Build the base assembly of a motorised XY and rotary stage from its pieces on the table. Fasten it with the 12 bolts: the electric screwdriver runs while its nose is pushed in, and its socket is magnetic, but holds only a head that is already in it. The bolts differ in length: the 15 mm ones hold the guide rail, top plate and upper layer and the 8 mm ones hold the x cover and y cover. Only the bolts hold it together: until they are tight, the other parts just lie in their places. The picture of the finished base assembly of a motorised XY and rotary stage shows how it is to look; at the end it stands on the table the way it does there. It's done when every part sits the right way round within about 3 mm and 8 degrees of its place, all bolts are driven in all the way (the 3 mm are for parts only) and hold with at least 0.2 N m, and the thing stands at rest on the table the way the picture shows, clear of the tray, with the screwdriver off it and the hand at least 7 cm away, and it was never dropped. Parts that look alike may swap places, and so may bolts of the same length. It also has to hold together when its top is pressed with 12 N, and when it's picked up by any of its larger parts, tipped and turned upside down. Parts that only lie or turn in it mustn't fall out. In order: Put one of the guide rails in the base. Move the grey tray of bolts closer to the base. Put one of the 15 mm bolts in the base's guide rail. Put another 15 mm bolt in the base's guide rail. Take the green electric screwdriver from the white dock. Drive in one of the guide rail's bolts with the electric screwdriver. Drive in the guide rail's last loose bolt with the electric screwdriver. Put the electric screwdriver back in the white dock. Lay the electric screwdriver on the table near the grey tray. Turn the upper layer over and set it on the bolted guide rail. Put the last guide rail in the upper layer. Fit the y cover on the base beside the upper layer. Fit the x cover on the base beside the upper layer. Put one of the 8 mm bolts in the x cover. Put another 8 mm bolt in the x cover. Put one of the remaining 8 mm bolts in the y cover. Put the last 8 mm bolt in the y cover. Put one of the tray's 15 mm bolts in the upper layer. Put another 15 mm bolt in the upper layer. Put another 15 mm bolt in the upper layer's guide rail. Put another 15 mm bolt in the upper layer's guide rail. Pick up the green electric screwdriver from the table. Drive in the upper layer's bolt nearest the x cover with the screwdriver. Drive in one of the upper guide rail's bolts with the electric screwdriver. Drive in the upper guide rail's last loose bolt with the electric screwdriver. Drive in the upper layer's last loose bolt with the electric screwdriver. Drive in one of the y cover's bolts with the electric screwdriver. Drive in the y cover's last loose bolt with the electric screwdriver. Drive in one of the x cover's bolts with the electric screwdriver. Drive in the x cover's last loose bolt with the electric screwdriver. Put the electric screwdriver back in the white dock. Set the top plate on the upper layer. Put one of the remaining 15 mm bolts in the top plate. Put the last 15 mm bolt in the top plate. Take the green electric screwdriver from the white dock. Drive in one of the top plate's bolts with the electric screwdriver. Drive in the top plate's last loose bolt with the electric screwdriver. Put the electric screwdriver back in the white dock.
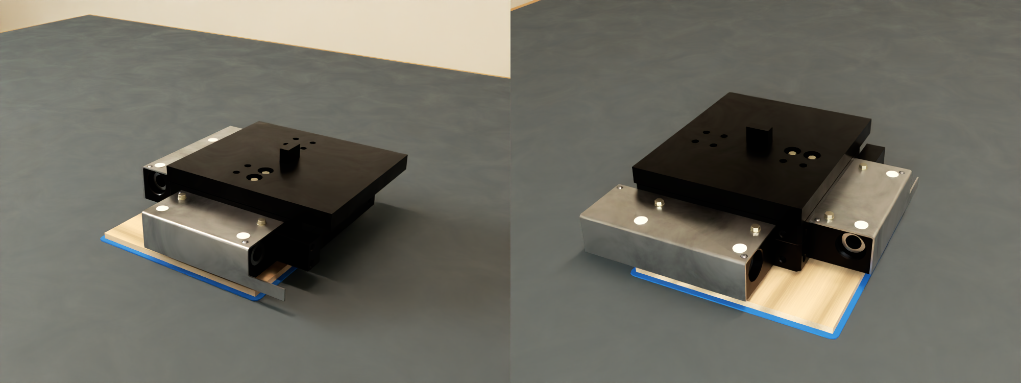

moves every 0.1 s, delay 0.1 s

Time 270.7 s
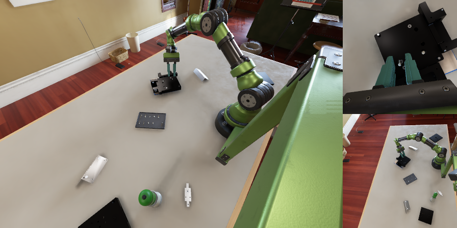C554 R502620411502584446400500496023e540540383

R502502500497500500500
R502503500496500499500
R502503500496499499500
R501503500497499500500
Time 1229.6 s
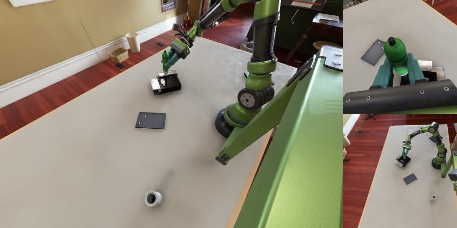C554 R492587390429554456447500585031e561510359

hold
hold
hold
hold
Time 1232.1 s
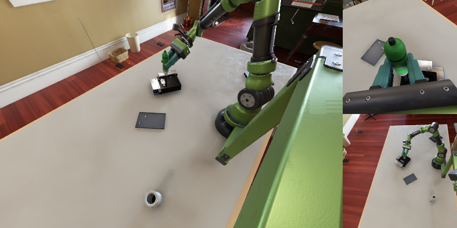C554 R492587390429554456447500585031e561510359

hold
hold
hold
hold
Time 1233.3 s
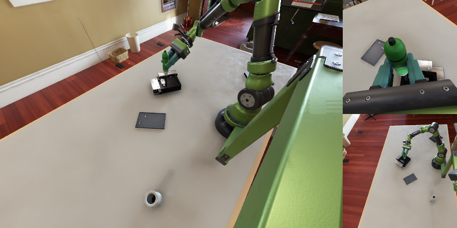C554 R492587390429554456447500585031e561510359

hold
hold
hold
hold
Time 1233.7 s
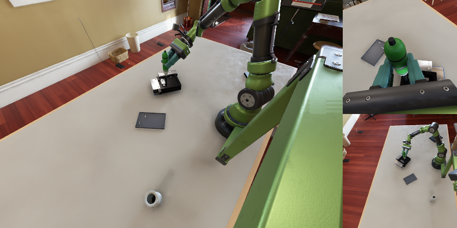C554 R492587390429554456447500585031e561510359

hold
hold
hold
hold
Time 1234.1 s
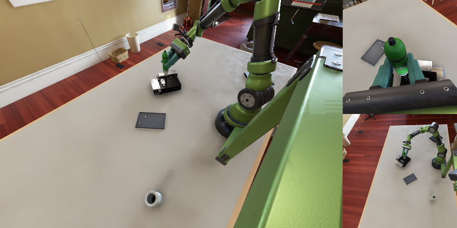C554 R492587390429554456447500585031e561510359

hold
hold
hold
hold
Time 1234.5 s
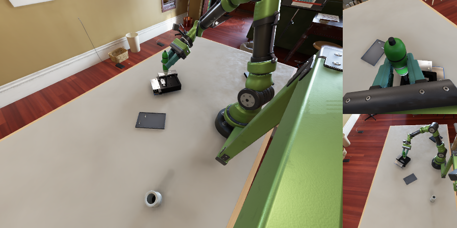C554 R492587390429554456447500585031e561510359

hold
hold
hold
hold
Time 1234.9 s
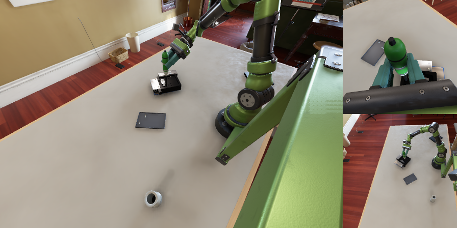C554 R492587390429554456447500585031e561510359

hold
hold
hold
hold
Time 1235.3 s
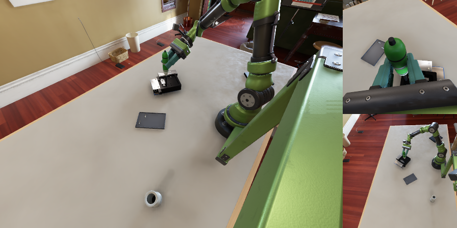C554 R492587390429554456447500585031e561510359

hold
hold
hold
hold
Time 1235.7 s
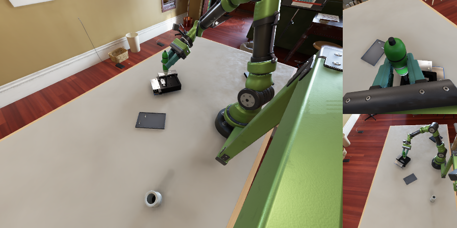C554 R492587390429554456447500585031e561510359

hold
hold
hold
hold
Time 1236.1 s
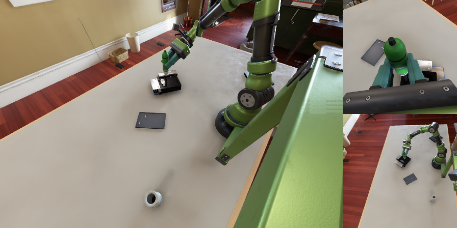C554 R492587390429554456447500585031e561510359

hold
hold
hold
hold
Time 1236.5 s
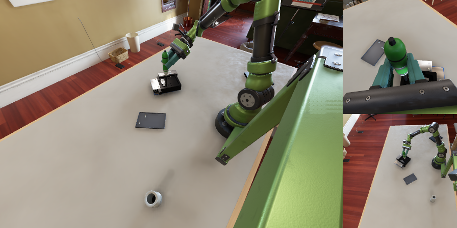C554 R492587390429554456447500585031e561510359

hold
hold
hold
hold
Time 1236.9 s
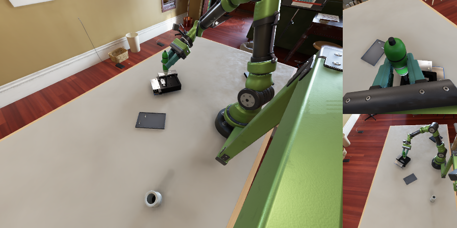C554 R492587390429554456447500585031e561510359

hold
hold
hold
hold
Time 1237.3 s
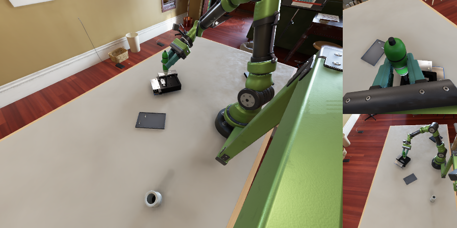C554 R492587390429554456447500585031e561510359

hold
hold
hold
hold
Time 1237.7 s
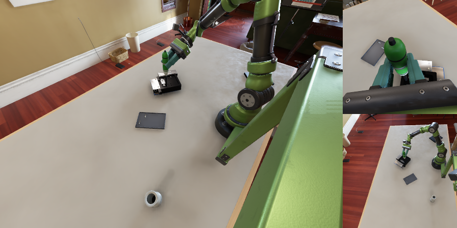C554 R492587390429554456447500585031e561510359

hold
hold
hold
R500503500
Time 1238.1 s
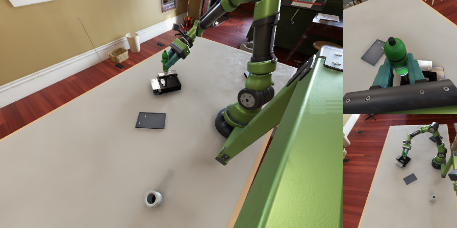C554 R492587390429554456447500585031e561510359

R500501500
R500498500
R500495500
R499491499
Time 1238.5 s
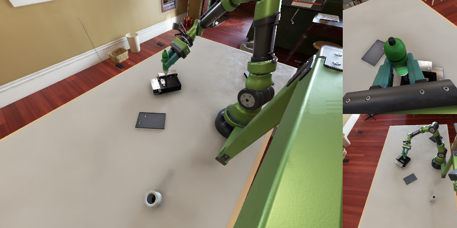C554 R492586390429554456447499585031e561510359

R497486500
R490487499
R483488497500500500500
R477489496
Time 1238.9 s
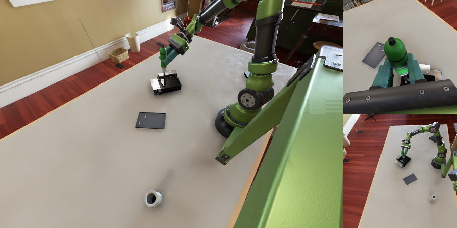C554 R489582389429555456447499585031e561509357

R474491497
R478494498
R485496498500500500500
R493498498
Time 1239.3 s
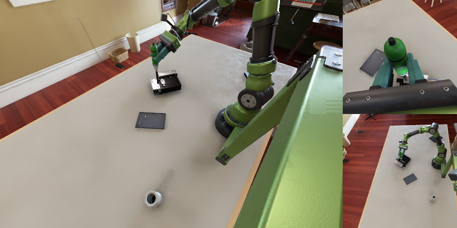C554 R479578388429555456447499585031e558510356

R498499499
hold
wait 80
R501501499501500501500
R502502497503500501500
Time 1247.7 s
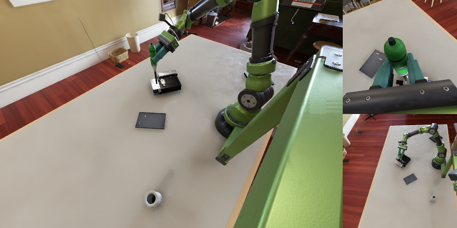C554 R478578388429555456447499585031e557510356

R504504494504500501500
R505507492505500502500
R505507492506500502500
R505506493505500501500
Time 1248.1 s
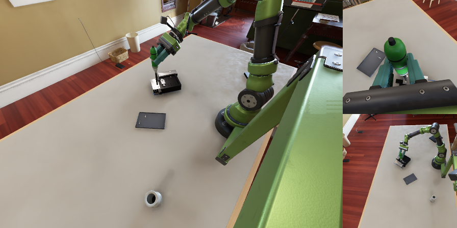C554 R480580386428556459447493584031e559508354

R504505496503500501500
R502504498
R500503499
hold
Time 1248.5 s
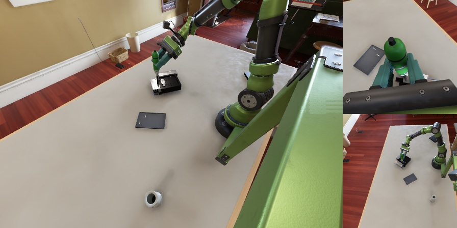C554 R481583383427557462447488584031e561507352

R500500500
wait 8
R500500500
R500501500
R500502500
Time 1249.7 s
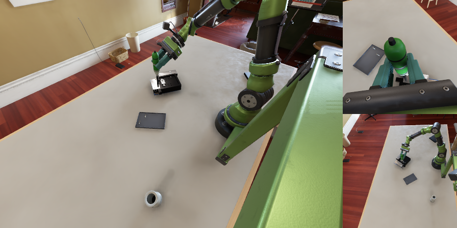C554 R481583383427557462447488584031e560508352

hold
R500501500
R500502500
R500502501
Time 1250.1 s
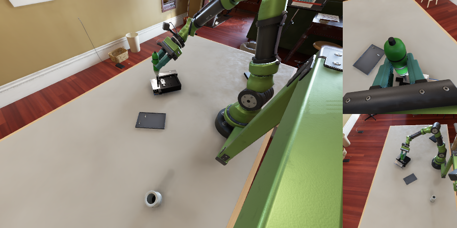C554 R481584383427557462447488584031e560508352

R499501503498500500500
R499501505497500499500
R499501507496500499500
R499501508496500499500
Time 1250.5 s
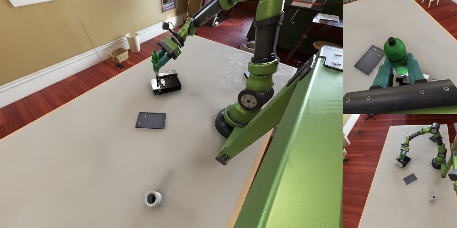C554 R481584385428556460447491584031e559508354

R498501508496500498500
R498501506497500498500
R499501505498500499500
hold
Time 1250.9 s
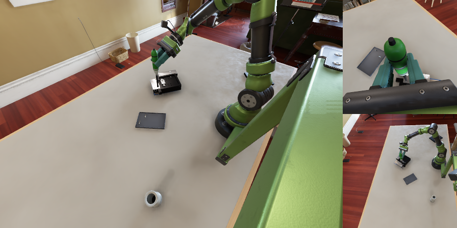C554 R480584388429555456446498584031e557511358

hold
hold
hold
hold
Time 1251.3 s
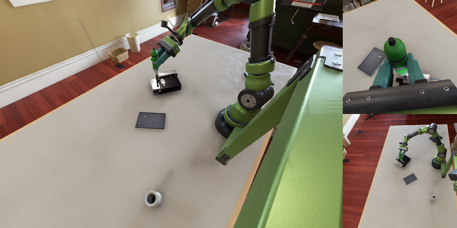C554 R480584388429554455446499584031e557511359

R500502501
R500503501
R500503501501500500500
hold
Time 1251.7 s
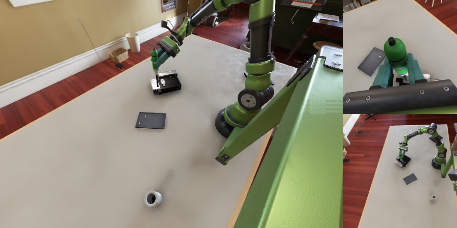C554 R480584388429554455446499584031e557511359

R500503501
hold
R500503500
hold
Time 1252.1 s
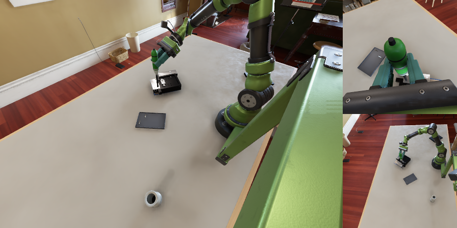C554 R480584388429554455446500584031e556511359

R500504500
hold
hold
hold
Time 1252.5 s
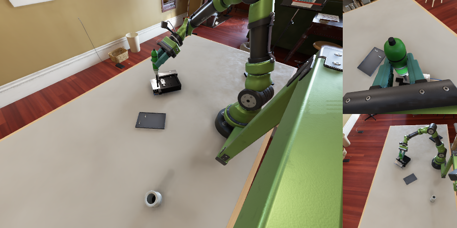C554 R480584388429554455446499584031e556511359

hold
hold
hold
hold
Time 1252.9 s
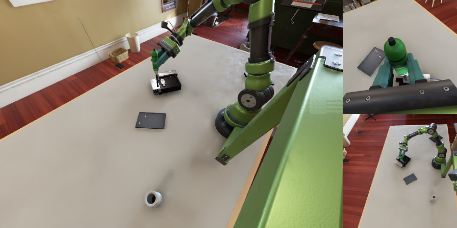C554 R480584388429554455446499584031e556511359

hold
hold
hold
hold
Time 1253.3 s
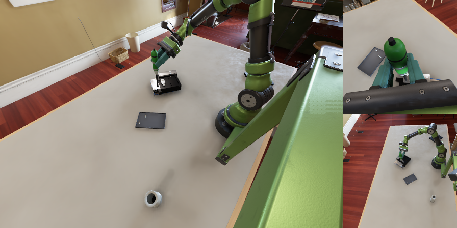C554 R480584388429554455446499584031e556511359

hold
hold
hold
R500504501
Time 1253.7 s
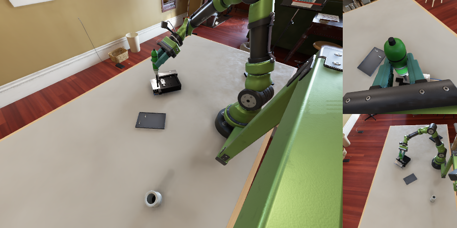C554 R480584388429554455446499584031e556511359

hold
R500503500
R500503500
hold
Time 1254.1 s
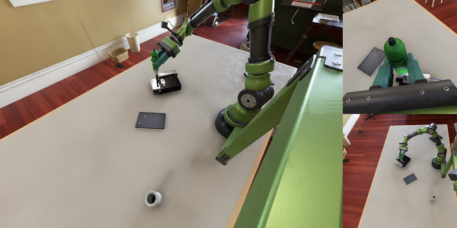C554 R480584388429554455446499584031e556511359

hold
R500504500
hold
hold
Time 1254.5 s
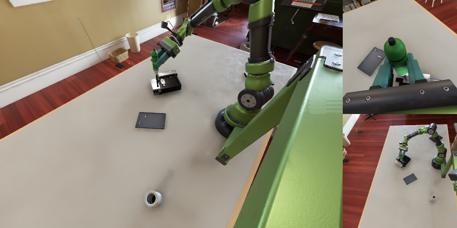C554 R480584388429554455446499584031e556511359

hold
hold
hold
hold
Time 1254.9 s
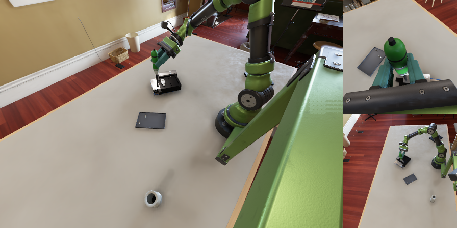C554 R480584388429554455446499584031e556511359

hold
hold
hold
hold
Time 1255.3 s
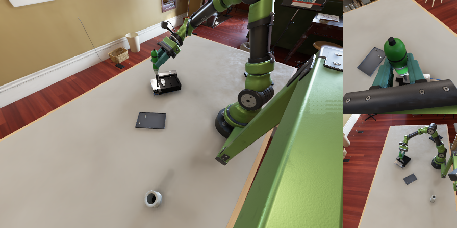C554 R480584388429554455446499584031e556511359

hold
hold
hold
hold
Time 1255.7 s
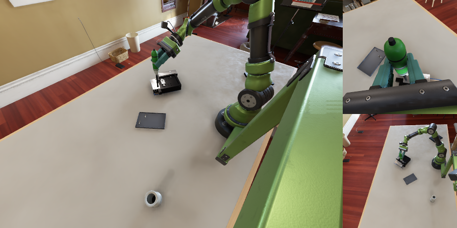C554 R480584388429554455446499584031e556511359

hold
hold
hold
hold
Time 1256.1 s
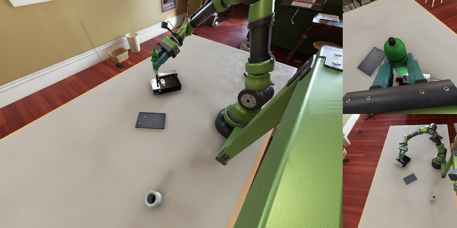C554 R480584388429554455446499584031e556511359

hold
hold
hold
hold
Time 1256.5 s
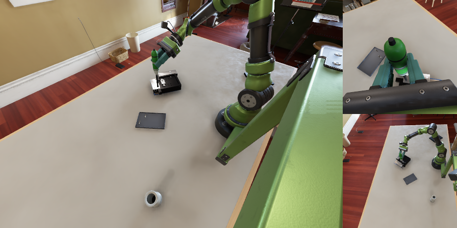C554 R480584388429554455446499584031e556511359

hold
hold
hold
hold
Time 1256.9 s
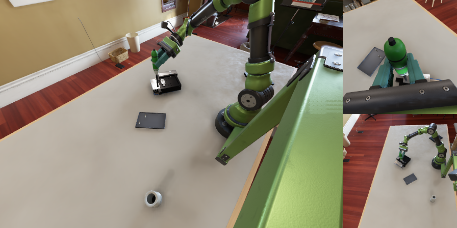C554 R480584388429554455446499584031e556511359

hold
hold
hold
hold
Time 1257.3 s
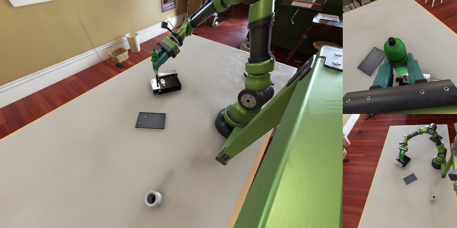C554 R480584388429554455446499584031e556511359

hold
hold
hold
hold
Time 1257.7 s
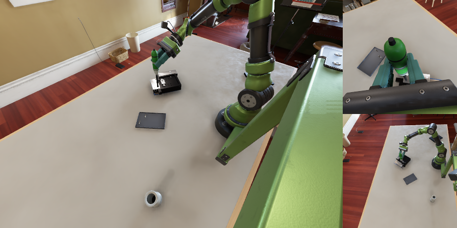C554 R480584388429554455446499584031e556511359

hold
hold
hold
hold
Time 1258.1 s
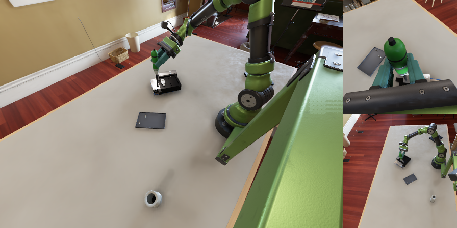C554 R480584388429554455446499584031e556511359

hold
hold
hold
hold
